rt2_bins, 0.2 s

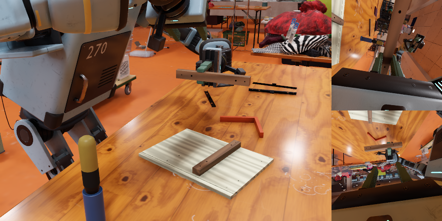R 432 -144 364, -3 82 -57, -99 -8 -7, 51. L 412 8 229, 0 -100 0, 1 0 100, 23. Base. Camera 681 -824 471, -39 84 -37, 91 41 -2

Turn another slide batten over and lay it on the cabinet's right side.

0 129 138 120 141 169 105 136 128 128 128 127 127 128 255 128 128 128
